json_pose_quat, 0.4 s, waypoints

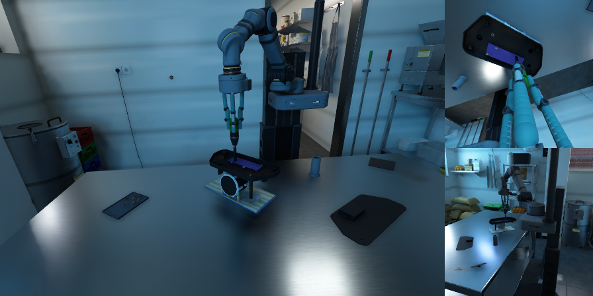R 477 -366 274, -4 1 -100, 37 -93 -2, 35. Base. Camera 1288 -438 512, -93 2 -37, 5 100 -5
{"arm": {"position": [0.477, -0.366, 0.274], "rotation": [0.009, -0.982, -0.190, 0.017], "gripper": 0.035}, "base": [0.000, 0.000, 0.000]}

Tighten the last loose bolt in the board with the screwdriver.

{"arm": {"position": [0.476, -0.366, 0.270], "rotation": [0.009, -0.982, -0.190, 0.019], "gripper": 0.000}}
